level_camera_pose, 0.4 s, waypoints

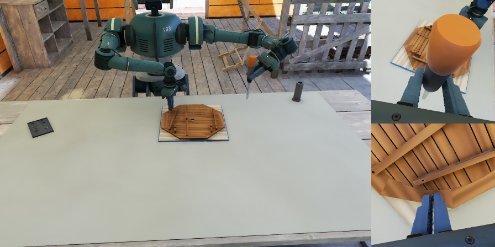R -87 748 1283, 0 100 0, -33 0 -94, 5. L 292 547 1219, -79 60 -16, -21 -1 98, 29. Base. Camera 793, -1 55 83, 100 1 0
R478687571500600500467500406005 L573637555421560484479499598029 B500500500

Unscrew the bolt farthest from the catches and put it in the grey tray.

R478687571500600500466500406020 L573636555421560483479499598000
